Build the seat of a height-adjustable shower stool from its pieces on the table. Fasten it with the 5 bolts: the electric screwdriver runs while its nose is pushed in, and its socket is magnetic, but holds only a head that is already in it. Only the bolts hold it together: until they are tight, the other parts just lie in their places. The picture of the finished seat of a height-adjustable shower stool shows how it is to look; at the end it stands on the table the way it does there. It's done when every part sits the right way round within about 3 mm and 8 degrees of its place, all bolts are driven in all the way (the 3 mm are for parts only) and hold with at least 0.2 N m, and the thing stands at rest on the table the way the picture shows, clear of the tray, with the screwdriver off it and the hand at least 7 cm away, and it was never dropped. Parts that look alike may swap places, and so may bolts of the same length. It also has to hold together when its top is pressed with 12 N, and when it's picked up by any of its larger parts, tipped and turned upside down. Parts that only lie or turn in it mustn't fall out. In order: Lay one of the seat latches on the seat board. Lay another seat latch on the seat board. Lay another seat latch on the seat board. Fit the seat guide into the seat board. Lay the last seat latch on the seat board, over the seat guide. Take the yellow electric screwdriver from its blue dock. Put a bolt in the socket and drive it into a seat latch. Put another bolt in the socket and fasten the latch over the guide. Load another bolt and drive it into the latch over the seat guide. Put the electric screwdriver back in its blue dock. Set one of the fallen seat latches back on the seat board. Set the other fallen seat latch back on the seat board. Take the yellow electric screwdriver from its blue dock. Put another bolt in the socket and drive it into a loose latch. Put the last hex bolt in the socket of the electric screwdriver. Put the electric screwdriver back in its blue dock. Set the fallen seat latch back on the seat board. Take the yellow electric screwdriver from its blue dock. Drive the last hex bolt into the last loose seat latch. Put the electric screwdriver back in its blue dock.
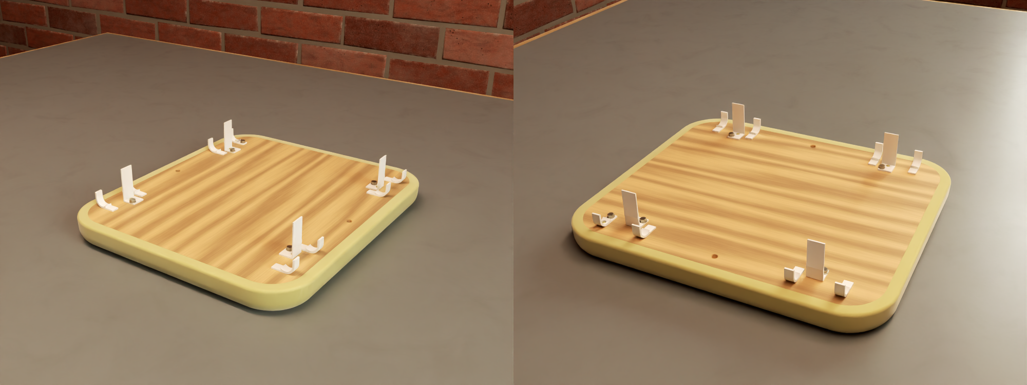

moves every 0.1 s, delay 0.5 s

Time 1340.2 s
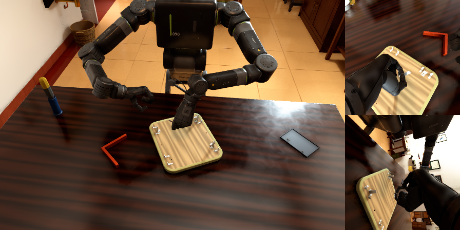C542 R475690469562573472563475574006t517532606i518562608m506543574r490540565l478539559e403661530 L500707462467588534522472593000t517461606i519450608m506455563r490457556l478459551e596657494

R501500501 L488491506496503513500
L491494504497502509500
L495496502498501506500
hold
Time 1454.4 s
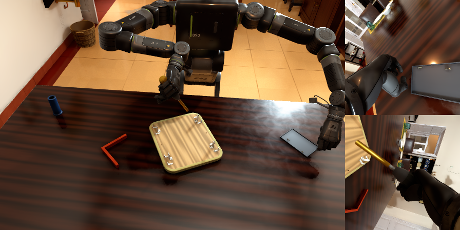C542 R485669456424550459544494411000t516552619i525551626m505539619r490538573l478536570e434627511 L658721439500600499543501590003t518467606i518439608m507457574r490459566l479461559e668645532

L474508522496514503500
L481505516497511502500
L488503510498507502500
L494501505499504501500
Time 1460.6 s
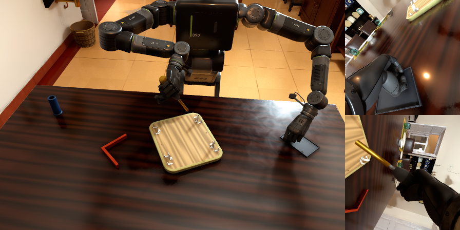C542 R485669456424550459544494411000t516552619i525551626m505539619r490538573l478536570e434627511 L635734459491599491572513568002t518466606i518439608m507457574r490459566l479461560e671648541

L501498501
L501498502500501500500
L501498502500502500500
L501498502500504500500
L500499502500507500500
L500500502500508500500e498502495
L500499501500509500500
L501498501500509500500
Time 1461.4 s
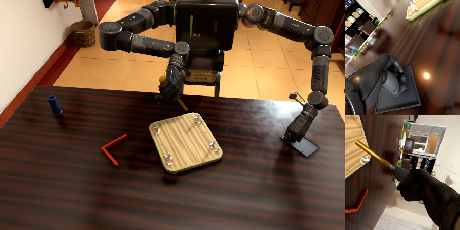C542 R485669456424550459544494411000t516552619i525551626m505539619r490538573l478536570e434627511 L636734460491599491573513568002t518466606i518439608m507457574r490459566l479461560e671648541

L501499502500510500500
L501498501500510500500
L500498501500510500500
L501498501500509500500
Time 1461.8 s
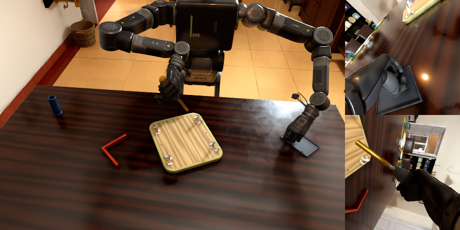C542 R485669456424550459544494411000t516552619i525551626m505539619r490538573l478536570e434627511 L636734460490599492578513561002t518466606i518439608m507457574r490459566l479461560e671649540

L501499501500509500500
L501499501500509500500
L500499502500509500500
L500499501500508499500
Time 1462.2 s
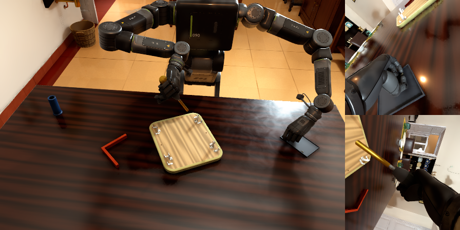C542 R485669456424550459544494411000t516552619i525551626m505539619r490538573l478536570e434627511 L637734460488599494586513549002t518466606i518439608m507457574r490459566l479461560e669651538

L501498501500506499500
L500498501500504500500
hold
L499496501
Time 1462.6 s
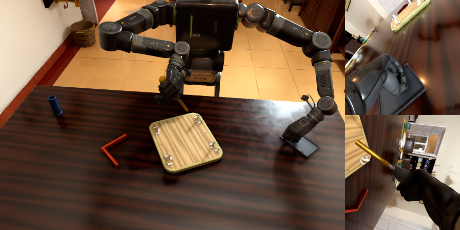C542 R485669456424550459544494411000t516552619i525551626m505539619r490538573l478536570e434627511 L637734460488599495592513537002t518466606i518439608m507457574r490459566l479461560e668653535

L499491501
L500488497
L501488491
L501490486
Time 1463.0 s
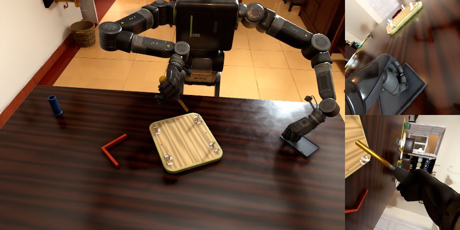C542 R485669456424550459544494411000t516552619i525551626m505539619r490538573l478536570e434627511 L638734460488599496595513528002t518466606i518439608m507457574r490459566l479461560e667654533

L500493485
L500495488
hold
L500498499
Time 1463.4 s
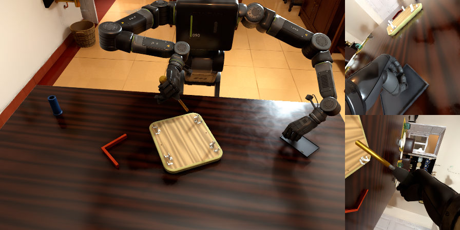C542 R485669456424550459544494411000t516552619i525551626m505539619r490538573l478536570e434627511 L638731460487599496595513528002t518466606i518439608m507457574r490459566l479461560e667653533

hold
hold
hold
hold
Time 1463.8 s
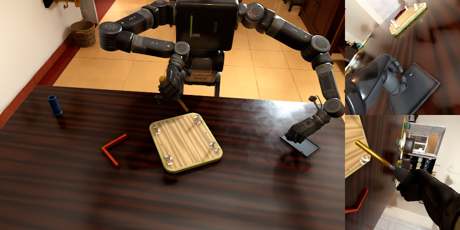C542 R485669456424550459544494411000t516552619i525551626m505539619r490538573l478536570e434627511 L638729454487599497595513528002t518466606i518439608m507457574r490459566l479461560e665654529

hold
hold
hold
hold
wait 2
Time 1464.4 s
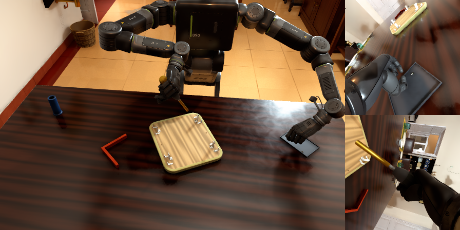C542 R485669456424550459544494411000t516552619i525551626m505539619r490538573l478536570e434627511 L638729454487599497595513528002t518466606i518439608m507457574r490459566l479461560e664654529

hold
hold
hold
L499498501
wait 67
Li500501500
L500499500502498500500t500499499i500502499
L500498499505495501500t500496498i500504498m500500498r500500498l500500498
L499498499509493501500t500493497i501506497m500500497r500500497l501500497
L499498498511491501500t500493497i501506497m500500497e495498489
L500499497511491501500t500503502i500497502m500500499r499500500l501500500
L501498498511491501500i499496503m500500502r500500502l500500502
L500499499509493501500r500500502
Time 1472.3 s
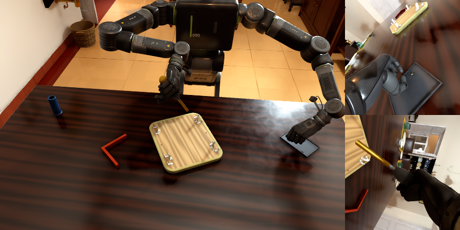C542 R485669456424550459544494411000t516552619i525551626m505539619r490538573l478536570e434627511 L638729453487599498594513530001t518465606i518441607m507457574r490459566l479461559e664655528

L500498499506494501500m500500502r500500502l500500502
L499499501504497501500m500499502
hold
hold
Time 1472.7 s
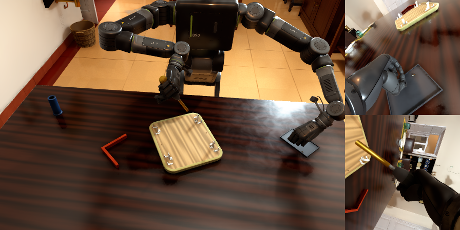C542 R485669456424550459544494411000t516552619i525551626m505539619r490538573l478536570e434627511 L639728453485598510590509542000t518460604i519445605m507457571r490460563l479461557e662654525

hold
hold
hold
hold
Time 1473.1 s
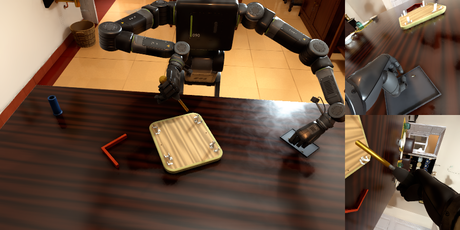C542 R485669456424550459544494411000t516552619i525551626m505539619r490538573l478536570e434627511 L639729452482596519586506550001t518465606i518442608m507457574r490460566l479461560e660655522

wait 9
L499499504500499499500
L496502512500496499500
L495505518500494500500
L496507516499495500500
L498508510499497500500
L498509504
L499508501
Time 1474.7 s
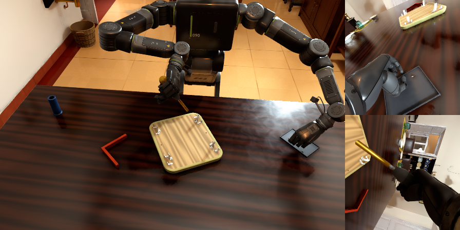C542 R485669456424550459544494411000t516552619i525551626m505539619r490538573l478536570e434627511 L638729453483597519586505551001t518465606i518442608m507456574r490460566l479461560e661655523

L499504501
hold
hold
Li500499501
